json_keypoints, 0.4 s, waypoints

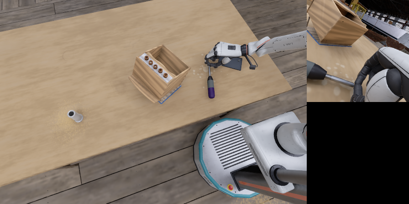R 613 175 12, 11 38 -92, 54 76 37, 0, tips 25 58 154, 27 74 157, 9 63 96, -14 59 86, -31 57 78. Base. Camera 198 706 838, 32 -14 -94, -32 -95 3
{"arm": {"points": [600.1, 129.7, 122.8, 607.3, 167.4, 8.7, 618.1, 182.5, 16.1], "thumb": [25.0, 58.3, 153.8], "index": [27.1, 73.6, 156.9], "middle": [8.7, 62.5, 96.4], "ring": [-14.1, 58.6, 85.9], "little": [-30.7, 57.3, 77.8]}, "base": [0.0, 0.0, 0.000]}

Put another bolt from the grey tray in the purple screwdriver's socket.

{"arm": {"points": [612.0, 165.7, 131.3, 606.4, 166.1, 11.0, 617.1, 183.0, 12.3], "thumb": [25.0, 61.6, 152.6], "index": [26.7, 70.2, 155.1], "middle": [8.6, 62.5, 96.6], "ring": [-14.2, 58.6, 85.9], "little": [-30.2, 57.3, 77.9]}}
